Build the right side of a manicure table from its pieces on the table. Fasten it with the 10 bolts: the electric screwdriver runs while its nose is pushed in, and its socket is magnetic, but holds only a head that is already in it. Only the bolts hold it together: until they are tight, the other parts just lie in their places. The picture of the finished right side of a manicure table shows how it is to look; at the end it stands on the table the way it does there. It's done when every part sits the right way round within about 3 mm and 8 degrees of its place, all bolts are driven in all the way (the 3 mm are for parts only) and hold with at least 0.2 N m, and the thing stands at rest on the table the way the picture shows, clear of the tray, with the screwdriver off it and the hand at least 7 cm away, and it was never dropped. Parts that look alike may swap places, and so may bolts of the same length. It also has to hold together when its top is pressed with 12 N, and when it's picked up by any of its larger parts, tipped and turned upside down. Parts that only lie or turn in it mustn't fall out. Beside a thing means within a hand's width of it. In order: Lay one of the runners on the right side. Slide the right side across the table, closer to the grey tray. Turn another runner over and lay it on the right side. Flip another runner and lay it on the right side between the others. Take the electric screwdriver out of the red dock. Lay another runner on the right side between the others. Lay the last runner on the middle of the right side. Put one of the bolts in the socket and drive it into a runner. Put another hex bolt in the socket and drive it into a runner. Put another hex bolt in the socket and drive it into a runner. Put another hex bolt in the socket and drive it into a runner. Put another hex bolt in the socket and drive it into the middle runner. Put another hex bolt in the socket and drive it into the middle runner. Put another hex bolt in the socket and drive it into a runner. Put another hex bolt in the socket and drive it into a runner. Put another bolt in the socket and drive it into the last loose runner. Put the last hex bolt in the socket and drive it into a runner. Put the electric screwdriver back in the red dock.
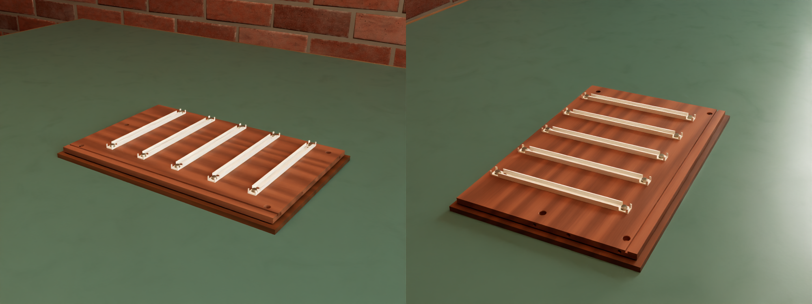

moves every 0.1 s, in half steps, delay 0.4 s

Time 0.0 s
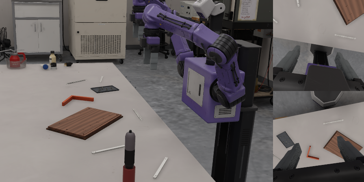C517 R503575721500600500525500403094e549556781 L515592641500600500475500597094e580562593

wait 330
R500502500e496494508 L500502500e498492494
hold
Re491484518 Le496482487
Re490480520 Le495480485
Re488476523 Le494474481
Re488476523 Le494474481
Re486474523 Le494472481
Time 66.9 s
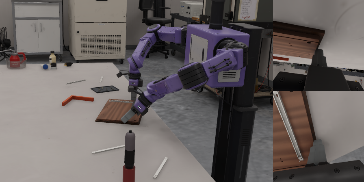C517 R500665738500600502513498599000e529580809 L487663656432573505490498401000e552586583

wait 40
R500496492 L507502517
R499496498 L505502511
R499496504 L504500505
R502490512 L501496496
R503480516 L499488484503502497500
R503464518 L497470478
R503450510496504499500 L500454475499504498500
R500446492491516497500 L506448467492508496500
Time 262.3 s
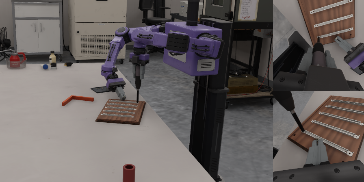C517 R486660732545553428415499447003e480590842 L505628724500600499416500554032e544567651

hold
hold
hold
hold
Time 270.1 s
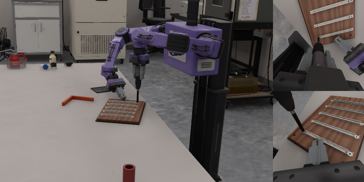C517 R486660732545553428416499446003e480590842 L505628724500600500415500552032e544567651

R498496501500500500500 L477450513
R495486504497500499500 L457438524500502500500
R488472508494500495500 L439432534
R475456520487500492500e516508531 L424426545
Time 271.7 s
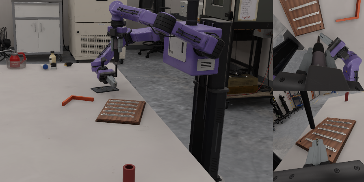C517 R474643742551527419415500447003e485593851 L474596742500600500416500554032e531550681

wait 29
L503500501
L503504501
L503510501
L502520499
L502528499
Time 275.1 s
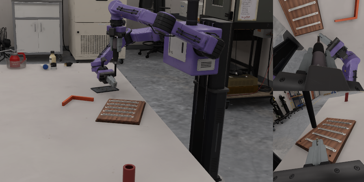C517 R474643742551527419415500447003e485593851 L474596742500600500416500554032e531550681

L502530499
L500528500
L502520499
R500498500 L502516499
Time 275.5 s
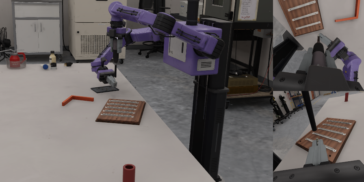C517 R474643742551527419415500447003e485593851 L474599742500600500416500554032e531551680

L502510499
R500498500497500497500 L500508500
R501498497487500492500
R503498497479500486500
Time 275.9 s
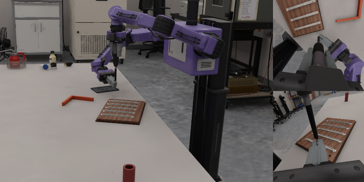C517 R473643742551527419415500447003e485593851 L474604742500600500416500554032e530553679

R505496496472500484500
R503496497469500482500
R503494497469500482500
R503494497469500482500
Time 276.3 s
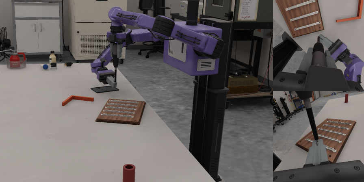C517 R474643742552521417415500447003e485595851 L474605742500600500416500554032e530554679

R505496496471500482500 L502500499
R503496495474500485500e507540483
hold
R502498499495500497500 L502502499500500500500
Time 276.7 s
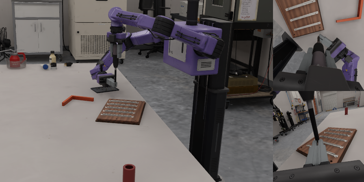C517 R474643741554501416416500446003e486601848 L474605742500600500416500554032e530554679

R501498502513500507500 L502506499
R501498502521500512500 L502510499
R499498503 L501510497
R498496501508500506500
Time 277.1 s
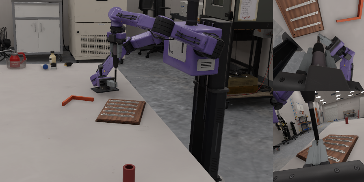C517 R474643741553489416416499446003e487606846 L474605742500600500416500554032e530554679

R500496500 L502506499
L503504501
L501504504
R500496500
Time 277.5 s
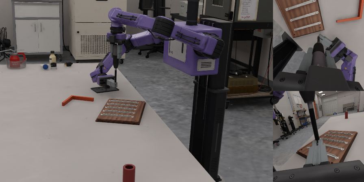C517 R474643741553500415415500447003e486602848 L474605741500600501415500553032e530554679

R500496500 L499504503
hold
L497506499
L499506498
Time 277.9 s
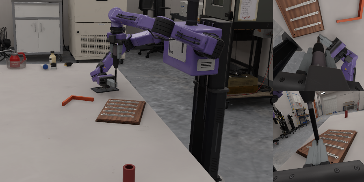C517 R474643741553501415415500447003e486602848 L474605742500600500415500553032e530554679

L499504496
L501502497
L502498499
L502496499
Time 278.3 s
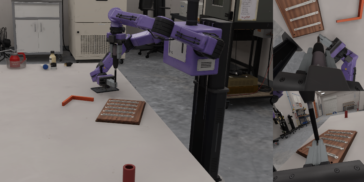C517 R474643741553501415415500447003e486602848 L473606742501600500415500553032e530554680

L503496501
hold
hold
hold
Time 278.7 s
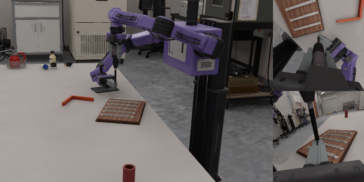C517 R474643741553501415415500447003e486602848 L474605741500600500416500554032e530554679

hold
hold
hold
hold
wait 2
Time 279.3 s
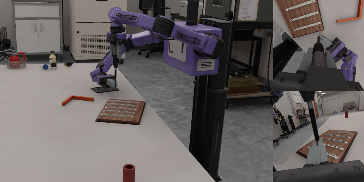C517 R474643741554500416416500446002e486602848 L474605742500600500416500554032e530554679

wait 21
R500498500500500500515
R500498500500500500508
R500500500500500500497 L499498498
hold
R503500501500500500497
L502496499
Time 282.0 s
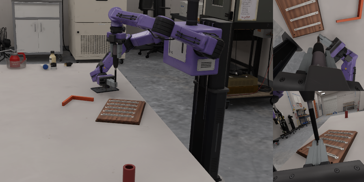C517 R474643741553500415415500447017e486602848 L474605742500600500416500554032e530554679

R501500502 L502496499
R495502510 L504494492
R488504523501500502500 L506492486
R481508539505500511500 L502502474
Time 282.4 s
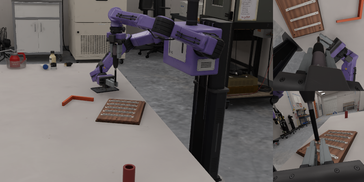C517 R474643741553500415415500447010e486602848 L474605741500600500416500554032e530554679

R477514555513498523500 L494516466
R481518567525496547500 L478540457
R488524575537492566500 L466560450
R491526585547484584500e530430564 L464572453
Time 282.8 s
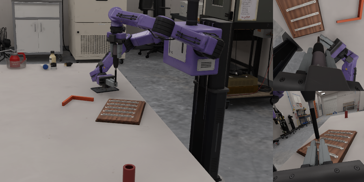C517 R473643744553501415415499447010e487601850 L474604740500600500416500554032e531554677

R493528592556476592500 L470572459e493546483
R491528599561468594500 L482558474
R486526603565462593500 L490544487
R483524606569454587500 L496524495
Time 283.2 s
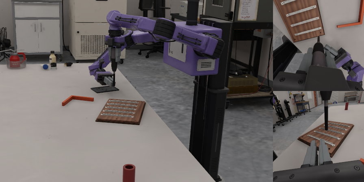C517 R470647755552528419419485443010e490592858 L470612733500600500416500554032e531558674

R482520608572450582500 L499514498
R482520602570450570500 L500506500
R482520589567454559500
R487526567553464542500 L500500500
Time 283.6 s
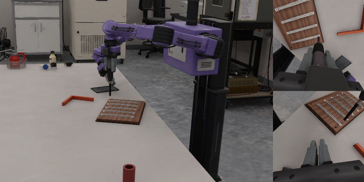C517 R468651771535576446445470422010e495583867 L467622728500600500416500554032e530564672

R491532545538476528500
R498534526523486514500
R500530515
R502520506e497512497
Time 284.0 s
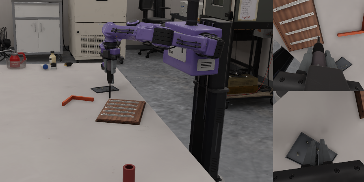C517 R465655788509599486479488403010e496579868 L467623728500600500416500554032e529564672

hold
hold
hold
hold
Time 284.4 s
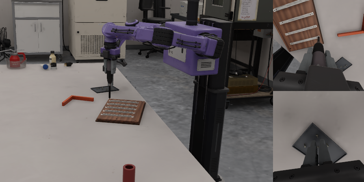C517 R465660792500600500488500401010e495580866 L467623728500600500416500554032e530565672

hold
hold
hold
hold
hold
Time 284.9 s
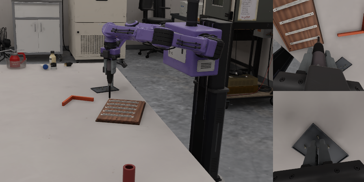C517 R465661792500600500488500401010e495581866 L467623728500600500416500554032e530565672

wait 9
R500502500501496502500
R499508498501494502500
R501514497501488502500
R501520496500486500500
R501520497500488500500
R499518498
R500512500
R500508500
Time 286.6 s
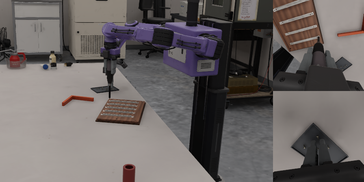C517 R465663792500600500492500400010e494582866 L467623728500600500416500554032e530565672

hold
hold
hold
hold
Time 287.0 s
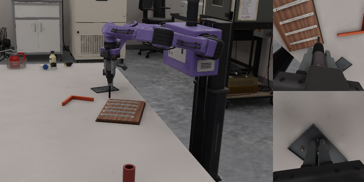C517 R464666792500600500497500400010e494582865 L467623728500600500416500554032e530565672

hold
hold
R502502499501500502497
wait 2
R501502502500500500497
hold
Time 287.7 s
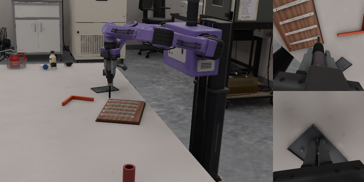C517 R464666792499600500497500400010e494582865 L467623728500600500416500554032e530565672

hold
hold
hold
R500502500500500500509
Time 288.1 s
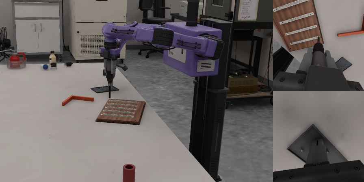C517 R465666791499600500497500400002e494582865 L467623728500600500416500554032e530565672

hold
hold
hold
hold
hold
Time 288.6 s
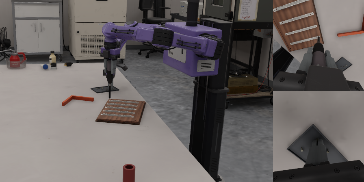C517 R465666791499600500497500400002e494582865 L467623728500600500416500554032e530565672

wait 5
R500500500 L500496500
R500492500 L500492500
R501480497 L500488500
R504464492497502499500 L502486499
R509454481492508494500 L502488499
R517460459483520486500 L502496499
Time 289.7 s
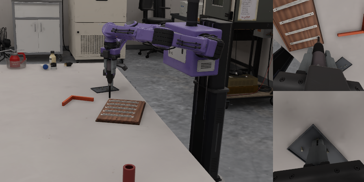C517 R465665791499600500497500400002e494582865 L467623728500600500416500554032e530565672

R525472432474532479500 L500502500
R535484399463546468500e481506479 L500508500
R544488373455554457500 L500508500
R549492361453560450500
